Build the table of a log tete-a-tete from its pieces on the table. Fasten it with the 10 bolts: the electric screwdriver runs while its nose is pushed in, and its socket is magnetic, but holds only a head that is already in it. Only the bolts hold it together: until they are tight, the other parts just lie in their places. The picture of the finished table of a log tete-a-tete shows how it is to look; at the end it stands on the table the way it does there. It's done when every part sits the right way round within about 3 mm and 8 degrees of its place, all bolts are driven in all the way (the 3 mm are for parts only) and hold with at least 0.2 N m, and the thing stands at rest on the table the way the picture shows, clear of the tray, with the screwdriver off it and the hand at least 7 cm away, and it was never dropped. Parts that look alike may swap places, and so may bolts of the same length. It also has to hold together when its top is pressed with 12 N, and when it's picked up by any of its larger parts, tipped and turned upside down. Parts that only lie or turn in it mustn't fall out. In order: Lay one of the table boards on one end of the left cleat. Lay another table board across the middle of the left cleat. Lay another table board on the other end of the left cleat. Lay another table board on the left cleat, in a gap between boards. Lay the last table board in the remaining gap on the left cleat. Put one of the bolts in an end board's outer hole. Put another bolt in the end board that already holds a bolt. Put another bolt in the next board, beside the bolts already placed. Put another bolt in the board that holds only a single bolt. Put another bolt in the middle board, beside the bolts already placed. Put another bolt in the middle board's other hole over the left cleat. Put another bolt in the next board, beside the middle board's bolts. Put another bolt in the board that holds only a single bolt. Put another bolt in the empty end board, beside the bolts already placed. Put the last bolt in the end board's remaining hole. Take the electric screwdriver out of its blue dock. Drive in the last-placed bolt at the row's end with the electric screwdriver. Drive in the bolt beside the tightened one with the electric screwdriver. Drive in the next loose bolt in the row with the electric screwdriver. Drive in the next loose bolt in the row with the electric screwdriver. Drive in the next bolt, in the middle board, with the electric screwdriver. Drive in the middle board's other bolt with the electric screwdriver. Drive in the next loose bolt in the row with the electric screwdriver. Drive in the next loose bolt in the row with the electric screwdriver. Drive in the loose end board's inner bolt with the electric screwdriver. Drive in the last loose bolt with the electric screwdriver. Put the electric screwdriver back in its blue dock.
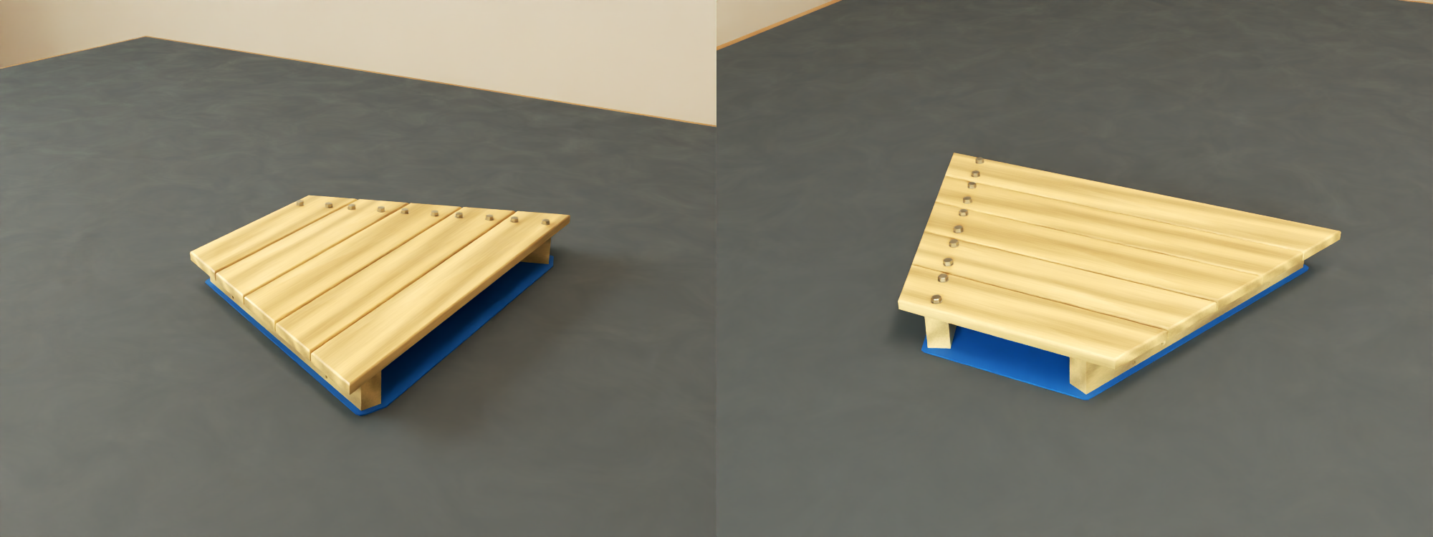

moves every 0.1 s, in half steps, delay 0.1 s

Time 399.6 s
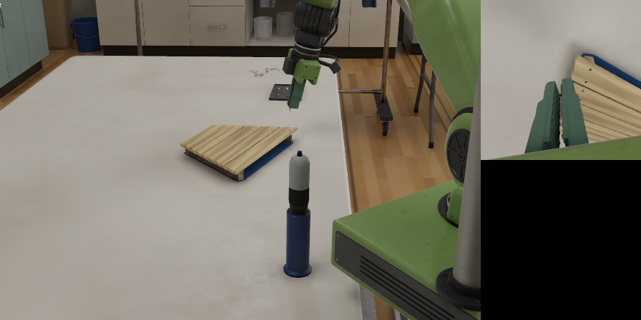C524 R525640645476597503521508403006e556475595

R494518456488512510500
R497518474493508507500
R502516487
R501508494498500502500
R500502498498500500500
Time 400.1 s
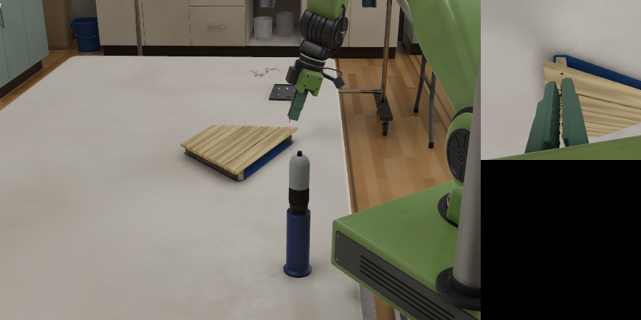C524 R525644637469595497513501401006e557477597

hold
hold
hold
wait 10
R502510500
R502520500
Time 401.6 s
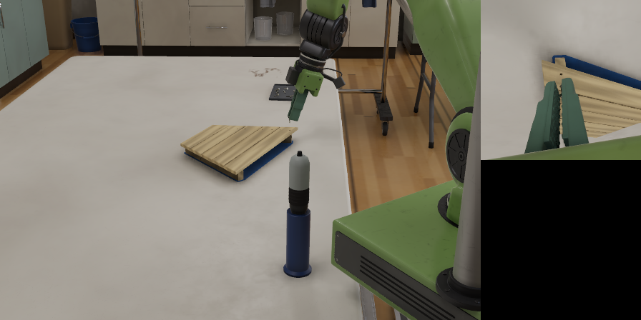C524 R525644637469595497513501401006e557477597

R500522500
R498518498
R500512498
R500510500
hold
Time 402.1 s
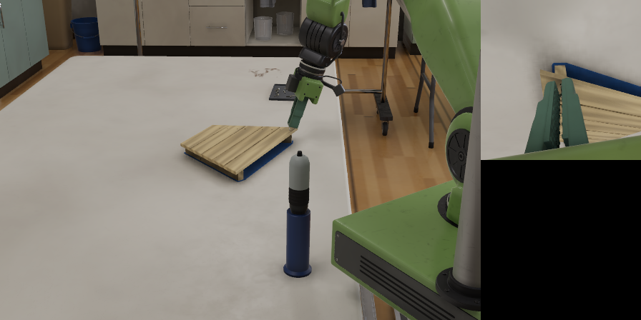C524 R525649637469595496513501401006e556481600

R500502500
R502500498
R502500500
hold
hold
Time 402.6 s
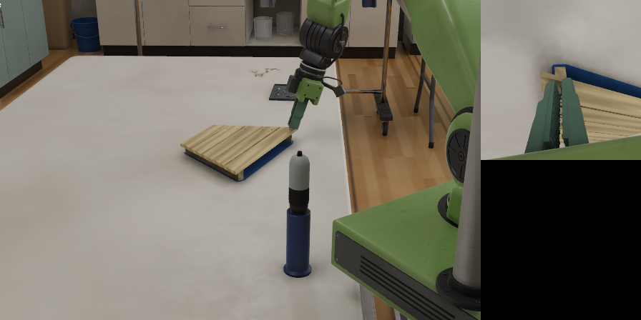C524 R525650637469595497513501401006e556481600

R500498502
R498500502
hold
R500502500
R500502498
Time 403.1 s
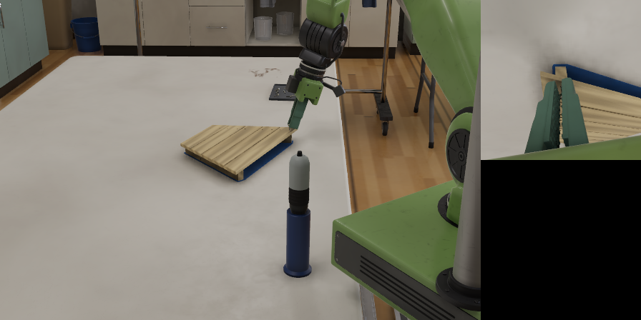C524 R525650637469595496513500401006e556481601

hold
hold
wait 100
R500500500500500500515
R500500500500500500505
hold
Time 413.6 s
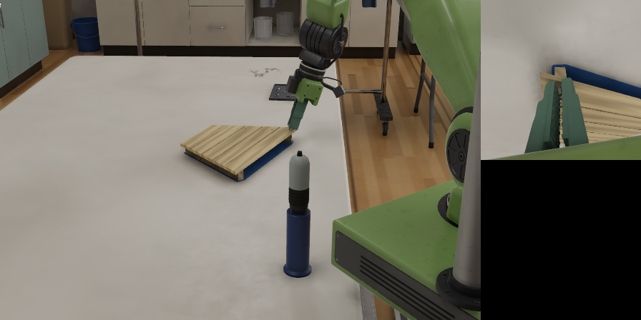C524 R524650637469595496513501401006e556481601

hold
R500496502
R500490502
R499482504500502500500
R494478509498504500500
